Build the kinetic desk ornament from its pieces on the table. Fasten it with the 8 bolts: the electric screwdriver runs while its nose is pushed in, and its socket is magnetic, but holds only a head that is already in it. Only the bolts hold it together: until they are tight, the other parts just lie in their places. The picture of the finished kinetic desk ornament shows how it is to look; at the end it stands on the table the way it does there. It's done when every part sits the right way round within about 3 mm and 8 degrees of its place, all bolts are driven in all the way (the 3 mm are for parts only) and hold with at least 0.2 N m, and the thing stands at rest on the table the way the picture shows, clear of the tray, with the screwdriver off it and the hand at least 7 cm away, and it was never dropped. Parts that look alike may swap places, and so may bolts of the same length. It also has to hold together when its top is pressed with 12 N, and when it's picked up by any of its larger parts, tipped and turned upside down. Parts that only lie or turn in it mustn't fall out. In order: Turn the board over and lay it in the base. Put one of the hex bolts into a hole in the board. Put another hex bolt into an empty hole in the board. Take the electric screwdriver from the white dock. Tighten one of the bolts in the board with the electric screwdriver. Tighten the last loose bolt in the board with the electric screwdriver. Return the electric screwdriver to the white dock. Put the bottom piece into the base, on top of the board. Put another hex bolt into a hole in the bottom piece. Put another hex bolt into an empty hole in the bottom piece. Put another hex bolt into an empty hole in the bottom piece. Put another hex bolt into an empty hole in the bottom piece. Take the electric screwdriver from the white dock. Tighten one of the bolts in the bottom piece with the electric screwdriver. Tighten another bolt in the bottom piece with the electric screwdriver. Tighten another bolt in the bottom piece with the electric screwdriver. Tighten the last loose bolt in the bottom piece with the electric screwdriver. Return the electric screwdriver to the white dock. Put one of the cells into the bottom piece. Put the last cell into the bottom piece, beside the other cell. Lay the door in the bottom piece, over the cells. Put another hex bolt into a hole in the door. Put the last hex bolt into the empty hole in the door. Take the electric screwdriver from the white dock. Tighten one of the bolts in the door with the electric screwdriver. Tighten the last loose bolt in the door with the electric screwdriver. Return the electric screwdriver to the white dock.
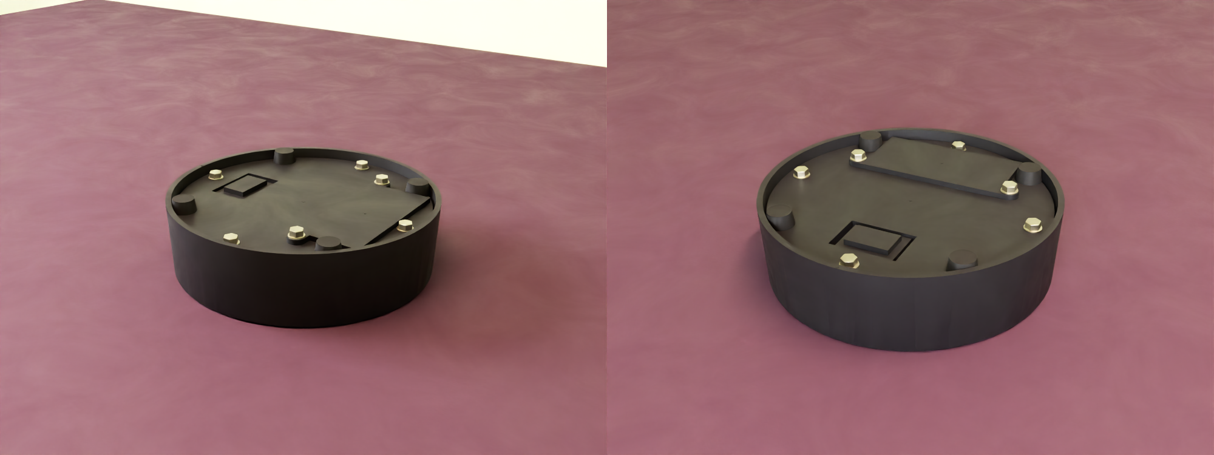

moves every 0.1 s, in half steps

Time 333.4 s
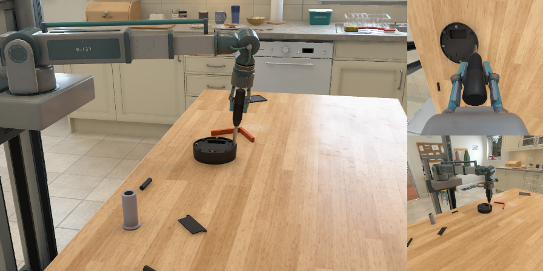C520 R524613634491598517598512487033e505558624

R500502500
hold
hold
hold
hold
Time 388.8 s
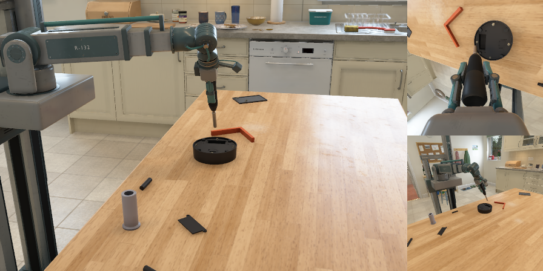C520 R501602639508591541486542410033e471552616

R444432380486500503500
R438448371486500503500
R435462368486500503500
R433474366484500503500
R433480366484500503500
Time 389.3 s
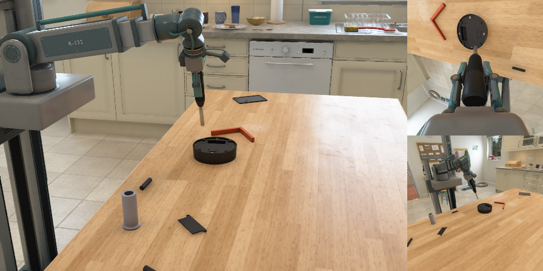C520 R490592616507594533485534407033e461542601

R431486366484500503500
R430492364485500505500
R432498362484500503500
R432500362484500503500
R430502362484500503500
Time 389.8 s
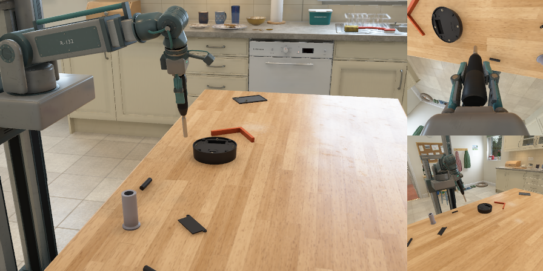C520 R477590590506597524485525404033e451540585

R430500362485500505500
R430498362485500505500
R432498360485500505500
R431498358484500503500
R431498358484500503500
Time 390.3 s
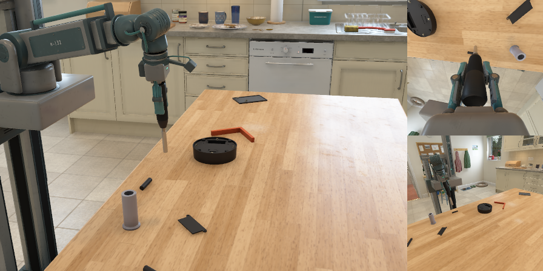C520 R464590564504599515484515403033e441539569

R432496360484500503500
R430498362482500503500
R431504368484500503500
R434516374485500505500
R443528388487500504500
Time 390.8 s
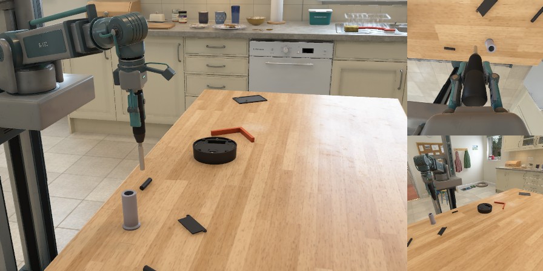C520 R451590539502600506483506402033e432539553

R458538416
R472540446492500501500
R485530472
hold
hold
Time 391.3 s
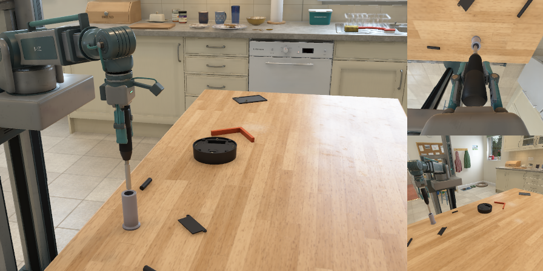C520 R445596528501600501483501401033e428544546

R500502498
hold
hold
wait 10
R500500500
R498508502
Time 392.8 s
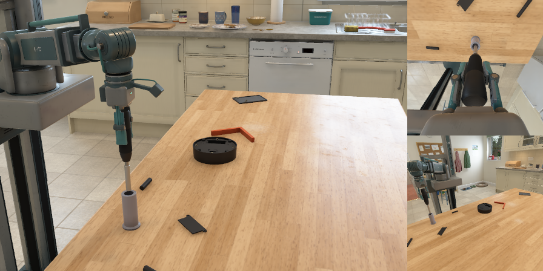C520 R445597528501600500483501401033e428544546

R498516502
R498526502
R500534500
R500542500
R498550500
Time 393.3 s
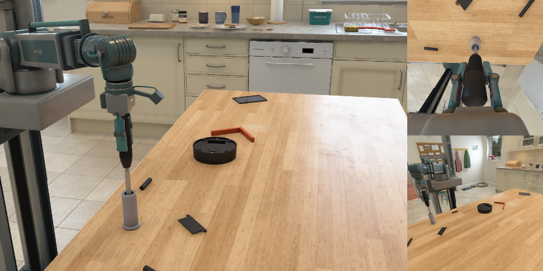C520 R445602528501600501483501401033e428548546

R496560501
R498570500
R500574500
R500572500
R500560500
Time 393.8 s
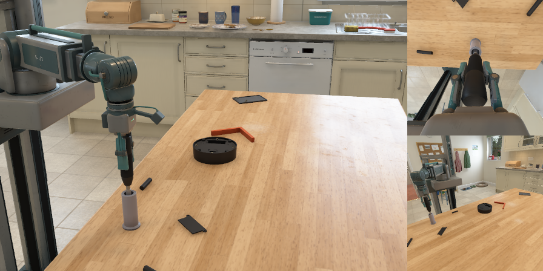C520 R445615528501600501483501401033e428559546

R500546500
R500530500
R500522502500500500519
hold
hold
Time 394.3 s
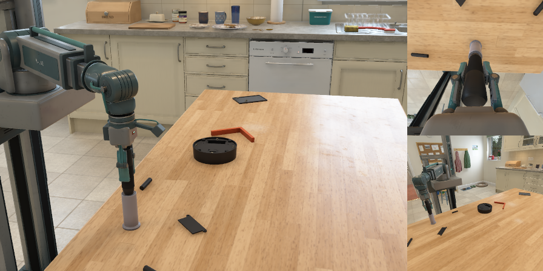C520 R445622528501600501483501401033e428564546

hold
hold
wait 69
R500498500
R498482500
R498458498
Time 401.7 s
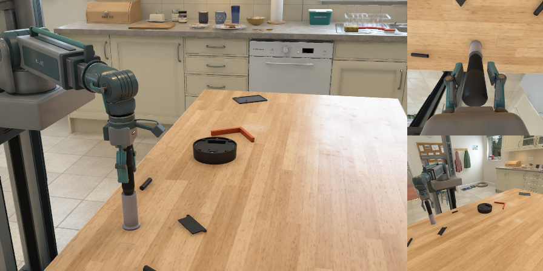C520 R445622528501600501483501401052e428564546

R498430498
R500404498
R501390496
R503382493500502500493
R512398467495510495500
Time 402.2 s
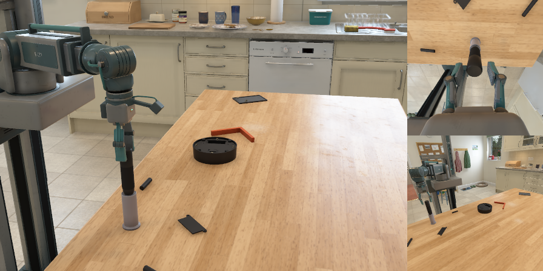C520 R445605528501600500483501401052e428551546

R524424433490522490485
R535458400487532482500
R541486379486538478488
R542510374485540476500
R542528376485540476496
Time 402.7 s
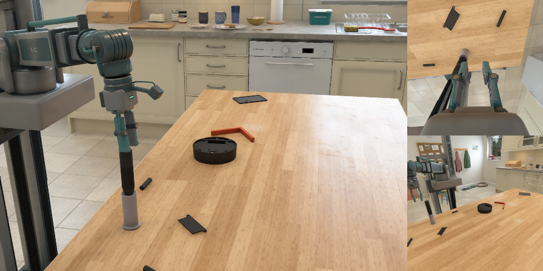C520 R451596511511599492465496406030e429544535

R542546383485538476500
R539560389485536476500
R535572400488532478500
R532582411490528479500
R526592422493524483500
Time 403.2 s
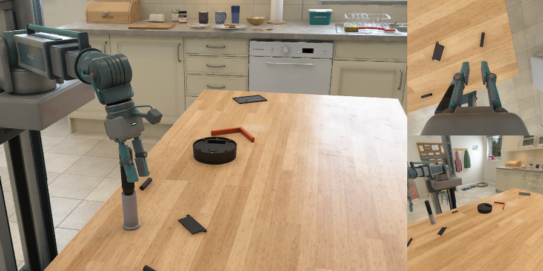C520 R458607491522596481445496417025e431554522

R520600433493520485500
R515604446496516487500
R511606459496512489500
R508608468497510492500
R506610477497508494500
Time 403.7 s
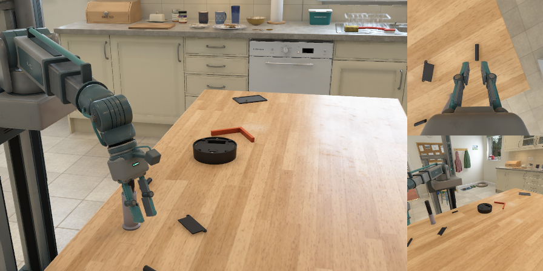C520 R461627481527593475436499423025e432571515

R505610481
R503608485499504496500
R504598489
R503584495
R502564500
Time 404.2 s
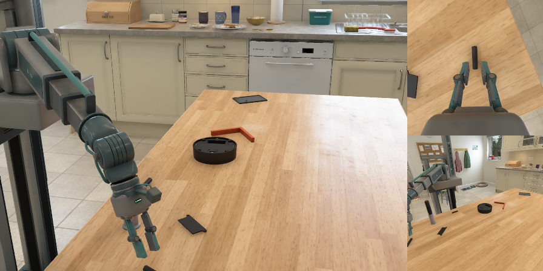C520 R462646477529592474434499425025e432588512

R500546502
R500526500
R500514500
hold
hold
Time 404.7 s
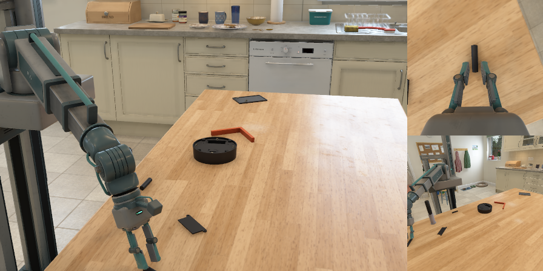C520 R462652478529592474434499425025e432593512

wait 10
R500504500
R502516500
R502526500500500498500
R502526500
R500522500
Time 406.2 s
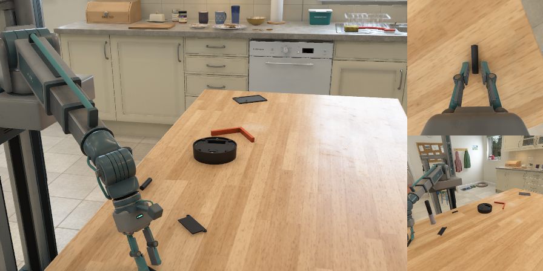C520 R462655478529592474434500425025e432596512

hold
hold
hold
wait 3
R500500500500500500485
hold
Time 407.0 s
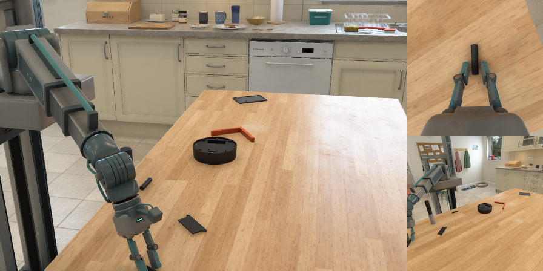C520 R462657478530592474434500425025e432597512

hold
hold
hold
hold
R500500500500500500495
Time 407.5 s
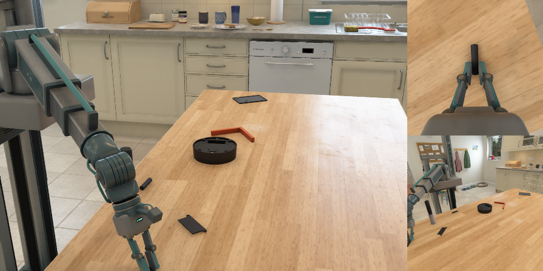C520 R462657478530592474434500425014e432597512

R500496500
R500490500
R500478500
R500468500
R500458500
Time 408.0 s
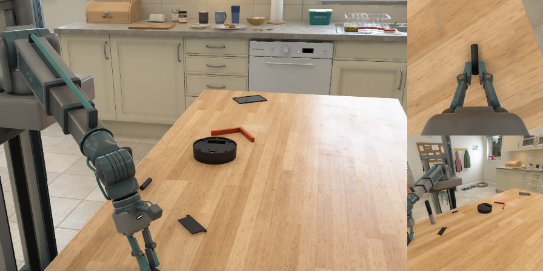C520 R462654478530592474434500425014e432595512

R500454502
R500460502
hold
hold
hold
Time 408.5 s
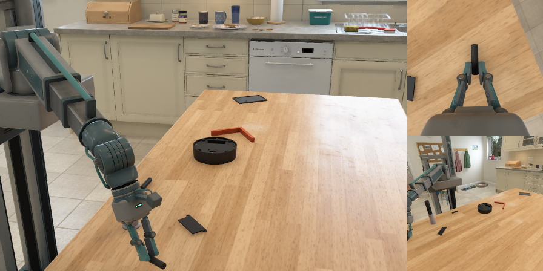C520 R462648478530592474434500425014e432590513

hold
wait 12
R502496500
R505478505500500502500
R515458516501498504500
R535440538504496509500
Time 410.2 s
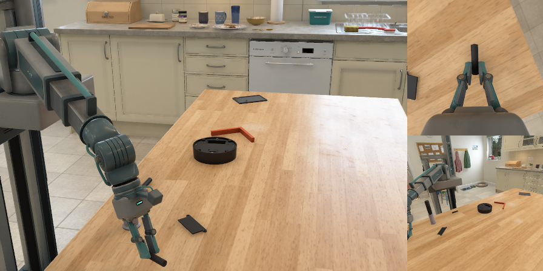C520 R463645478529592474434500425014e433588513

R554434563507494515500
R573442588510490519500
R582456605510488521500
R586470616512486520500
R587482620512486520500
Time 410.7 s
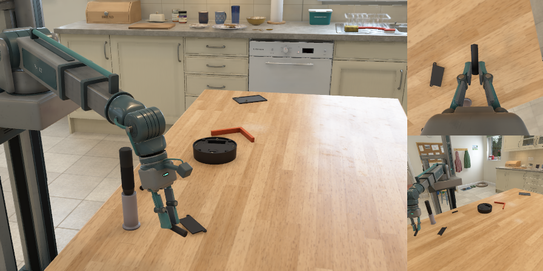C520 R475635494520596480439496421014e448577523

R586490625511486518500
R585496629511486516500
R579500634511486514500
R577500634509484515500
R572500637508484513500
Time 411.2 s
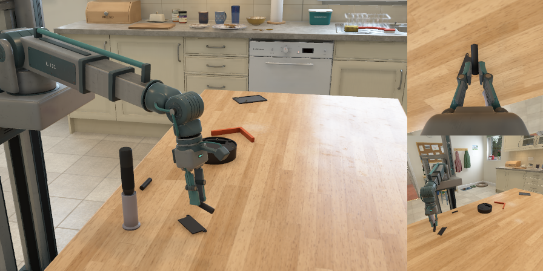C520 R491634518510599488446495416014e466575539

R570498640508484511500
R565498643508484509500
R559496644505484507500
R553496645505484505500
R545498646503484504500
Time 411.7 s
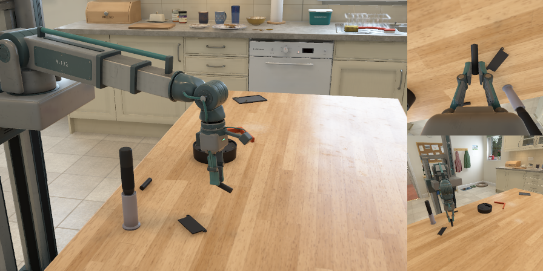C520 R504633544505600492456495410014e479574560

R541500647503484504500
R537500648500484502500
R530500651500484502500
R522498653498484500500
R514500656496484499500
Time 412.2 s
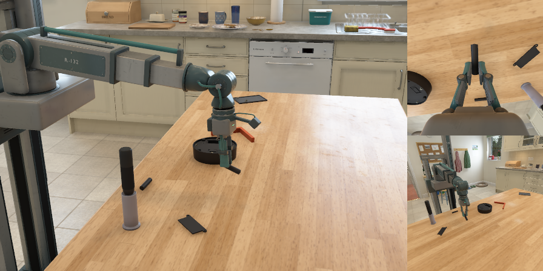C520 R510633572504600492465494406014e484574583

R508500657496484499500
R504502658494484499500
R500504657494484499500
R494502656491486498500
R488502655491486498500
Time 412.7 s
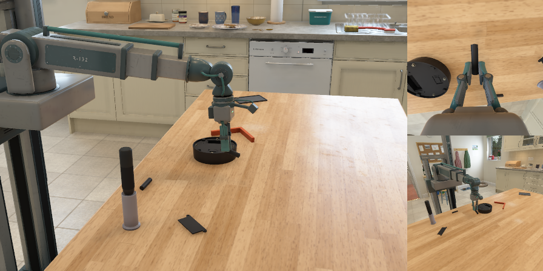C520 R511634602506599488475490404014e484574610

R481500654489486498500
R477500653487484498500
R473500651486484499500
R470500650486486499500
R465504643486486499500
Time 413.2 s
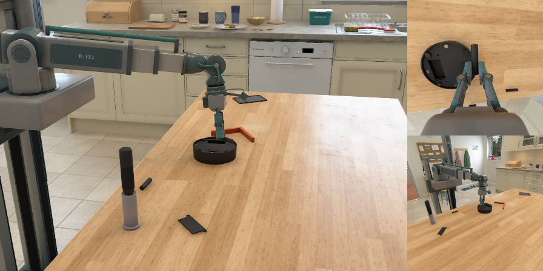C520 R507634631509598480484482403014e478575638

R463512633486488499500
R464528616486490499500
R469544595488492500500
R479550563
R488548535
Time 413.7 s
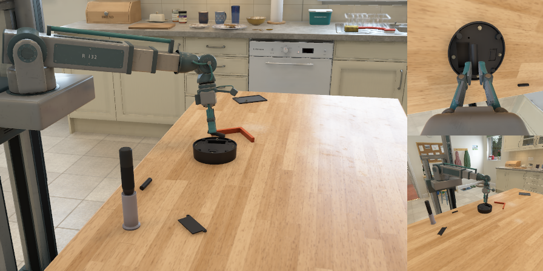C520 R501639652511595472490473404014e472580659

R497538515500498500500
R499528504
R500518502
hold
hold
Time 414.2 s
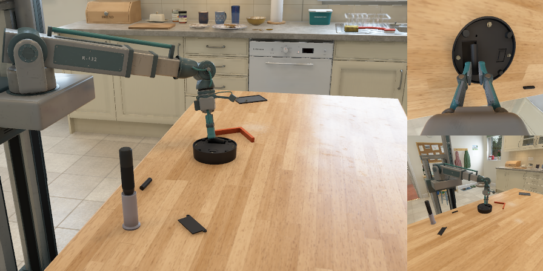C520 R501644654511595472491473404014e472585661

hold
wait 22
R500508500
R500516502498500500500
R502522502
R502522502
